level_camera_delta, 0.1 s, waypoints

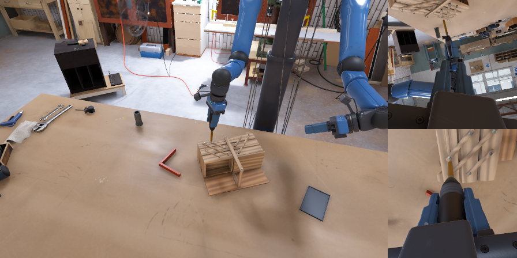R 75 683 814, -14 99 -5, 33 0 -94, 33. L 427 589 654, -84 47 28, -48 -40 -78, 10. Base. Camera 948, -1 67 75, 100 1 0

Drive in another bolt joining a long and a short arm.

R475488495499500500467 L500500500499500500501 B500500500
